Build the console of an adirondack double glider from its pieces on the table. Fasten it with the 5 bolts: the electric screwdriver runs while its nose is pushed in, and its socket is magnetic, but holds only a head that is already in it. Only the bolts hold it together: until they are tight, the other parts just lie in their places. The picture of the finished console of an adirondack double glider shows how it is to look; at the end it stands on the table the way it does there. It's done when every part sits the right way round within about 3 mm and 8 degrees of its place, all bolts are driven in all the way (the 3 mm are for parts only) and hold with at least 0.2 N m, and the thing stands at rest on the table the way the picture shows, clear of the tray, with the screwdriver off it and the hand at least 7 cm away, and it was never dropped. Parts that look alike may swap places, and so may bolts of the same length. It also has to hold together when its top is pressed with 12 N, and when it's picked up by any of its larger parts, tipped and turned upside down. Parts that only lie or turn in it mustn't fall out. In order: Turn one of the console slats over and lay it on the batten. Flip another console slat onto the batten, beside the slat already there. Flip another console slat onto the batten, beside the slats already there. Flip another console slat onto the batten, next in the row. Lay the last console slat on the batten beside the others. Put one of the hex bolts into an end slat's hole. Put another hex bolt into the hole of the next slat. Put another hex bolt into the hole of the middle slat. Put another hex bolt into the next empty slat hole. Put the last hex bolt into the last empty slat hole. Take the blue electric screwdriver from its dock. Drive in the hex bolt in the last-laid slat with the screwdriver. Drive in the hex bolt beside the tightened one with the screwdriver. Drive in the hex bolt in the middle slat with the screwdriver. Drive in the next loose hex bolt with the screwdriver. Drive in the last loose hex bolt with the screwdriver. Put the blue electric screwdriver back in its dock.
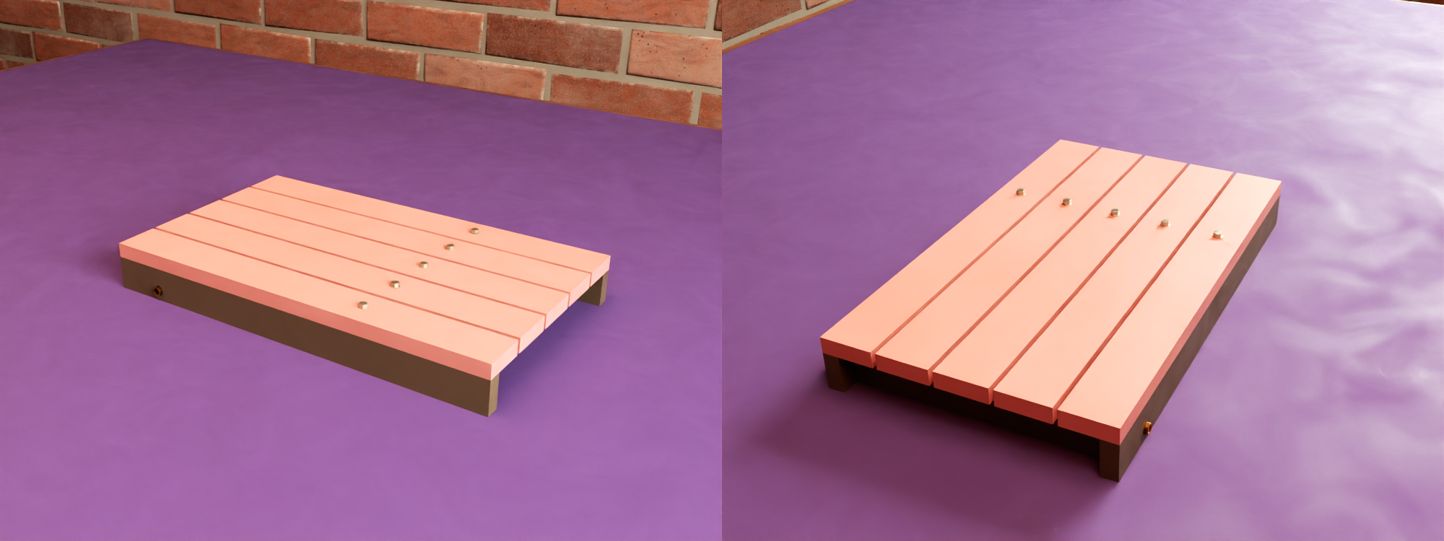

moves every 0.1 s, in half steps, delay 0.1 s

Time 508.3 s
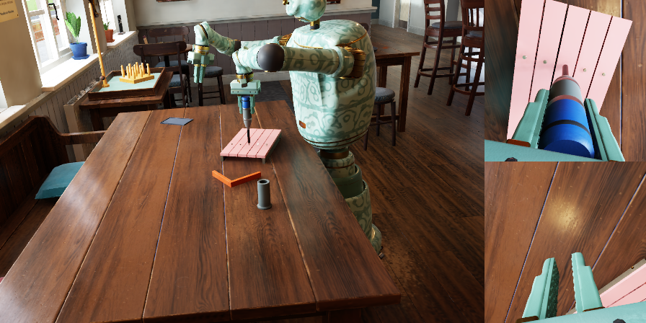C523 R442604736480598493576520562016e486580797 L496625674500600501404500529035e518559606

hold
hold
L503504500
L501504498
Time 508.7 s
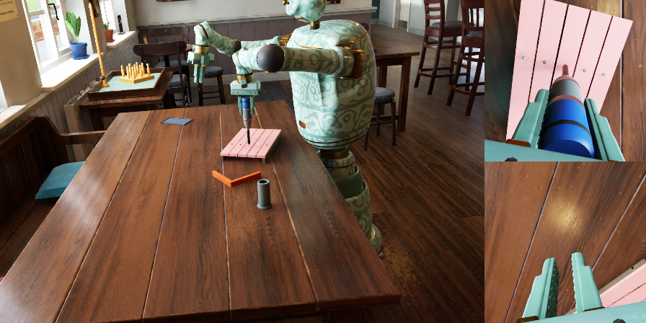C523 R442604736480598493576519562016e486580797 L495626674500600500404500529035e518560606

L501506498
hold
hold
L502506501
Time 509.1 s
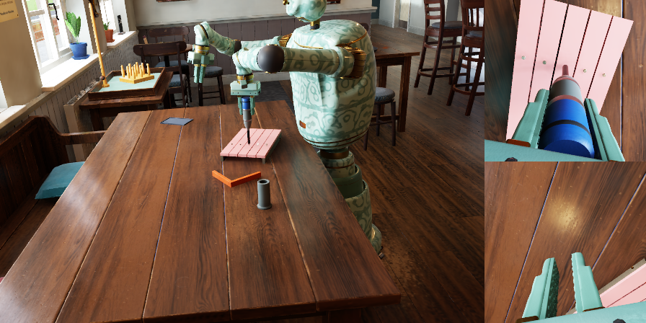C523 R442604736480598493576520562016e486580797 L495626674500600501404500529035e518560606

hold
hold
hold
hold
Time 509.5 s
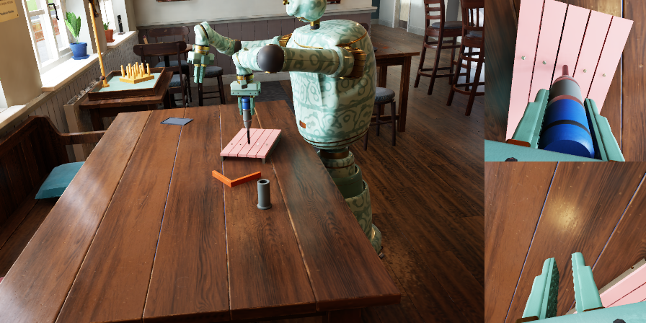C523 R442604736480598493576520562016e486580797 L495626674500600500404500529035e518560606

hold
hold
hold
hold
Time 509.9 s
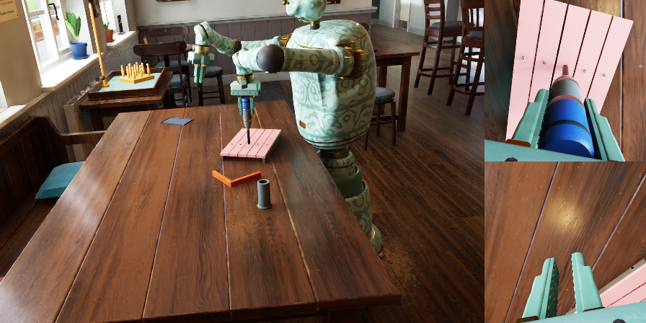C523 R442604736480598493576520562016e486580797 L495626674500600500404500529035e518560606

L503506500e500490503
hold
hold
hold
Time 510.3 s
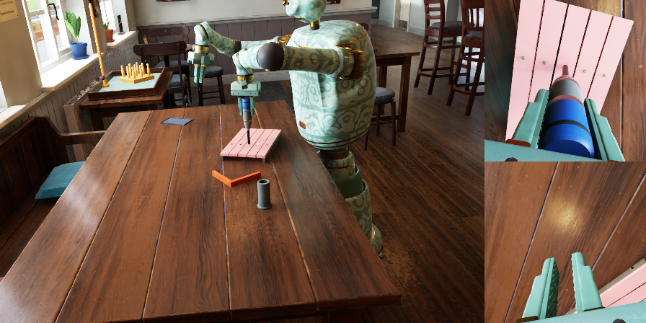C523 R442604736480598493576520562016e486580797 L496627674500600501404500529035e518559607

L501506498
hold
L502506501
L502506501
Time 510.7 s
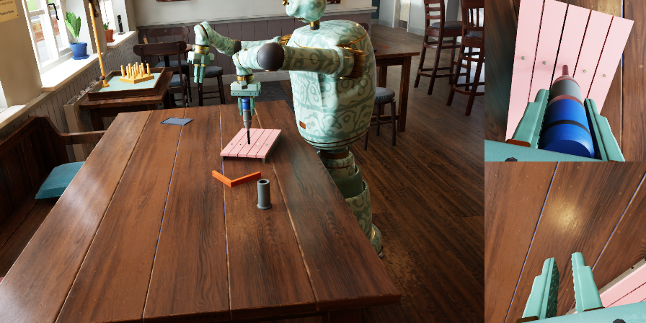C523 R442604736480598493576520562016e486580797 L495627674500600501404500529035e518559606

hold
hold
L501506498
hold
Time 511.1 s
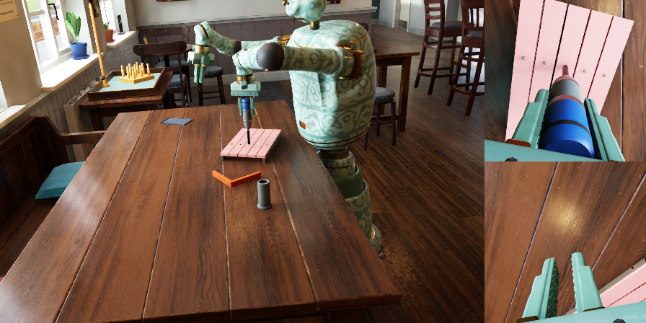C523 R442604736480598493576520562016e486580797 L495627674500600500404500529035e518559607

hold
L502506501
hold
hold
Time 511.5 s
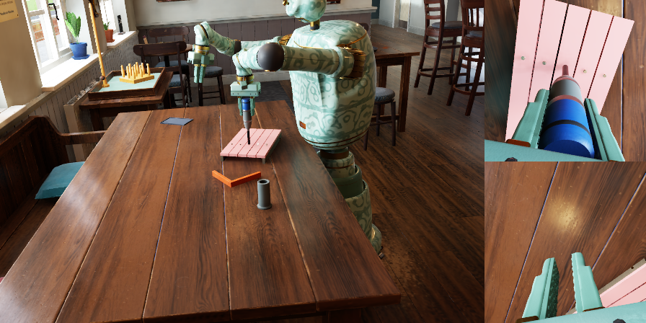C523 R442604736480598493576520562016e486580797 L495627674500600500404500529035e518559607

L501506498
hold
hold
L502506501
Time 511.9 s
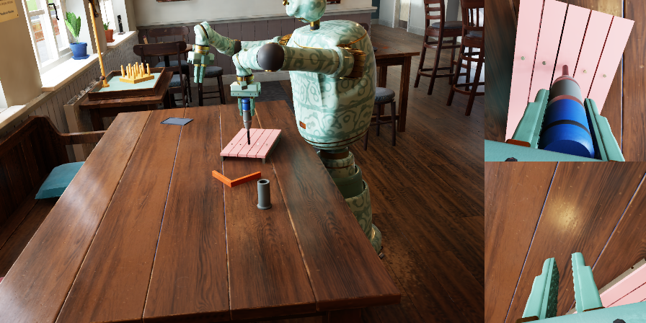C523 R442604736480598493576520562016e486580797 L495627674500600501404500529035e518559607

hold
hold
L501506498
hold
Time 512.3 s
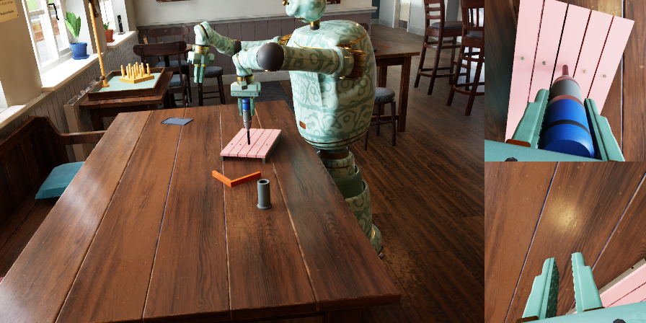C523 R442604736480598493576520562016e486580797 L495627674500600500404500529035e518559607

hold
L502506501
hold
hold
